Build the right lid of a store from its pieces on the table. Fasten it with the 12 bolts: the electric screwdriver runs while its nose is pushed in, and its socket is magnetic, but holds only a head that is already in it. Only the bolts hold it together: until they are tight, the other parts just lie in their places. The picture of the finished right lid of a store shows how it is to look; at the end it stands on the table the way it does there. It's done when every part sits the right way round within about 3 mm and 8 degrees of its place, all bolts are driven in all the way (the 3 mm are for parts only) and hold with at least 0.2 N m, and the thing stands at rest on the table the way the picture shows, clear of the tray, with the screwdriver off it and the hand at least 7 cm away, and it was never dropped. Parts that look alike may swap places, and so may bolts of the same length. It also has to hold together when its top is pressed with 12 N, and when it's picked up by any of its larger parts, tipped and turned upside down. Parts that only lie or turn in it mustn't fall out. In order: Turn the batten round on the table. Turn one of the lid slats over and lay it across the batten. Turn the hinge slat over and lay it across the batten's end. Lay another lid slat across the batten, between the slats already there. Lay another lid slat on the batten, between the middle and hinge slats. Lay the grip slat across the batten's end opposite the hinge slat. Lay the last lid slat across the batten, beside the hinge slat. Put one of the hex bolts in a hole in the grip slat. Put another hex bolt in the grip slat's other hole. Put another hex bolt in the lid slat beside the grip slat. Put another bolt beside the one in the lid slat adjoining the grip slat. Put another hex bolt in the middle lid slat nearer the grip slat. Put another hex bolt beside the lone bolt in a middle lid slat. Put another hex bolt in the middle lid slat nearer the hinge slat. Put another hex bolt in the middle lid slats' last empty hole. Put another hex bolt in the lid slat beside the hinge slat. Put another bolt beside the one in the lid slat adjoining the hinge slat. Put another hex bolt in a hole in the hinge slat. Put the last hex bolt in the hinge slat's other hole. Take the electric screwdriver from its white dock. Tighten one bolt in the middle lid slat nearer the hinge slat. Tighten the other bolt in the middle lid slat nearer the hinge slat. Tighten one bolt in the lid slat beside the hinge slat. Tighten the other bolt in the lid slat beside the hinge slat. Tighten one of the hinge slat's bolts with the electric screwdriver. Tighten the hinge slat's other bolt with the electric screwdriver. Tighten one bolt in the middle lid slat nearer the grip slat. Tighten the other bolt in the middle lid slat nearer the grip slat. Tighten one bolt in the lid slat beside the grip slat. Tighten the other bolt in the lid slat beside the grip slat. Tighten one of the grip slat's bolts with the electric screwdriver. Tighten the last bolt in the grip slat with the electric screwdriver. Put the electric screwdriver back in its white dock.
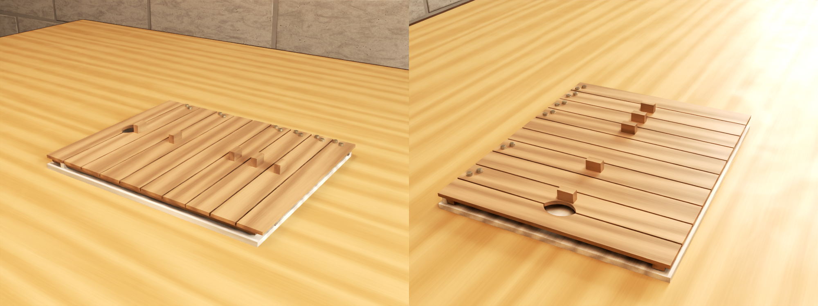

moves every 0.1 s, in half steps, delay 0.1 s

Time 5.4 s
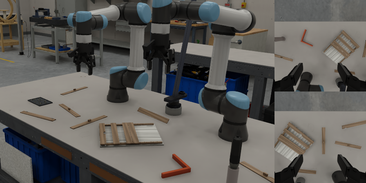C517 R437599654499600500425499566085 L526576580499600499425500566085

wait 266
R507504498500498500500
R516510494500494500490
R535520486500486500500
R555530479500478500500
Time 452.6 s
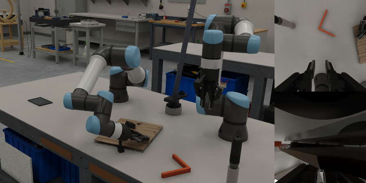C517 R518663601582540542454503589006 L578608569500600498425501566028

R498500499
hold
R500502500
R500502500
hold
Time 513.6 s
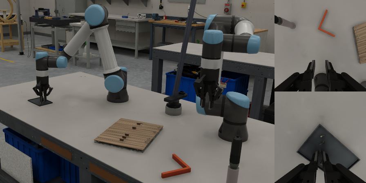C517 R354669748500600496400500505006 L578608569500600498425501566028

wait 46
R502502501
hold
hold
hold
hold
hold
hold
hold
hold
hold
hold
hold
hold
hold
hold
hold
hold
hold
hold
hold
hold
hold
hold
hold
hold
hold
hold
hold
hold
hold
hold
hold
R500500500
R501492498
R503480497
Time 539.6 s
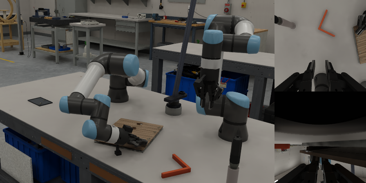C517 R515664594582539543453500589006 L578608569500600498425501566028

hold
hold
hold
hold
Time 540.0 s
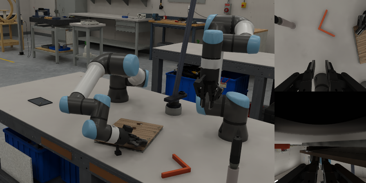C517 R515664594582539543453500589006 L578608569500600498425501566028

hold
hold
hold
hold
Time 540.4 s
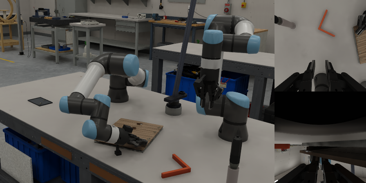C517 R515664594582539543453500589006 L578608569500600498425501566028

hold
hold
hold
hold
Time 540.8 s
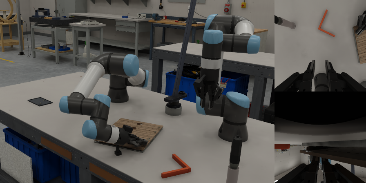C517 R515664594582539543453500589006 L578608569500600498425501566028

hold
hold
hold
hold
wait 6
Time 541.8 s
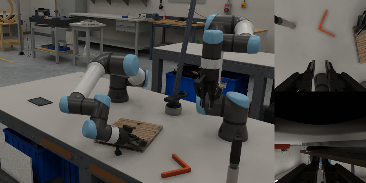C517 R515664594582539543453500589006 L578608569500600498425501566028

hold
hold
hold
hold
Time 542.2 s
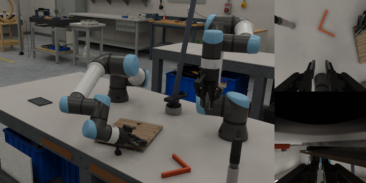C517 R515664594582539543453500589006 L578608569500600498425501566028

hold
hold
hold
hold
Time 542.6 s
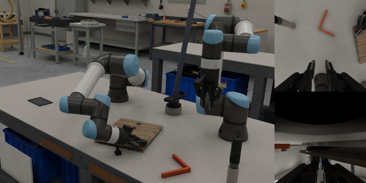C517 R515664594582539543453500589006 L578608569500600498425501566028

hold
hold
hold
hold
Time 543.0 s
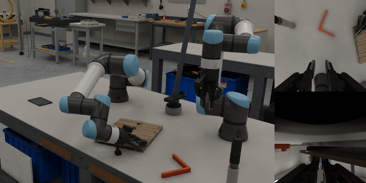C517 R515664594582539543453500589006 L578608569500600498425501566028

hold
hold
hold
hold
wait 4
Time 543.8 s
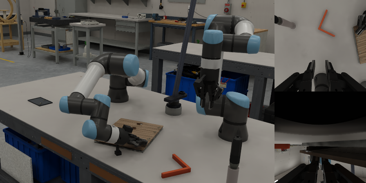C517 R515664594582539543453500589006 L578608569500600498425501566028

hold
hold
hold
hold
